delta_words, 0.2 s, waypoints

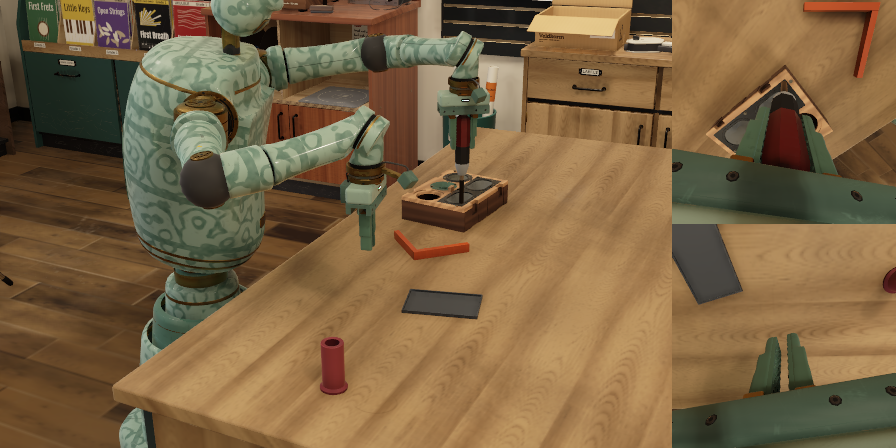R 36 677 1578, 0 100 0, -30 0 -96, 9. L 267 643 2053, 0 100 1, -100 0 -5, 31. Base. Camera 855, -1 38 93, 100 3 0

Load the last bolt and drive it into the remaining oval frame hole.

R right 0 tipaway 0 open 1 L down 5 near 1 close 13
